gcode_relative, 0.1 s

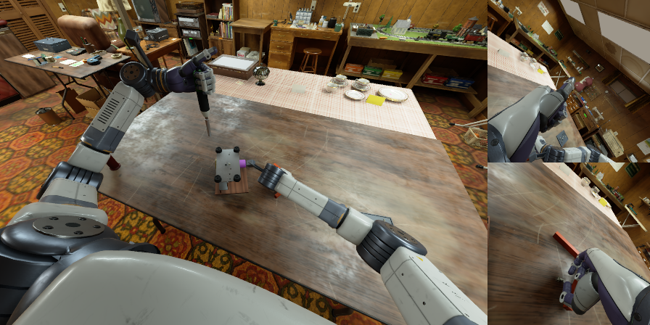R 553 46 18, 0 0 -100, 95 -31 0, 7, tips 17 31 106, 18 62 108, 7 44 74, -10 40 66, -22 40 59. L 511 267 452, -26 -96 -2, -96 26 -3, 0, tips 66 -95 79, 22 -35 64, 5 -33 66, -11 -32 66, -28 -42 73. Base. Head 22 49. Camera 122 29 651, 60 24 -76, 37 -93 0

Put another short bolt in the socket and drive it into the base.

T1 G91 G1 X-0.5 Y0.6 Z-2.3
